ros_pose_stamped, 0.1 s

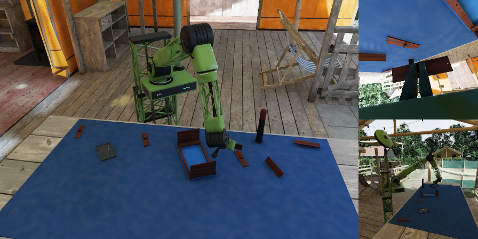R 782 102 130, -39 59 -71, -83 -55 -1, 7. Base. Camera 1741 -608 1097, -76 33 -56, 42 91 -3
pose: {position: {x: 0.7820, y: 0.1023, z: 0.1299}, orientation: {x: -0.814, y: 0.436, z: 0.336, w: 0.183}}
gripper: {position: 0.0067}
base: {forward: 0.0000, left: 0.0000, turn_left: 0.000}

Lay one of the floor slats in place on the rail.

pose: {position: {x: 0.7823, y: 0.1027, z: 0.1297}, orientation: {x: -0.815, y: 0.436, z: 0.336, w: 0.182}}
gripper: {position: 0.0000}
base: {forward: -0.0152, left: -0.0231, turn_left: -0.011}
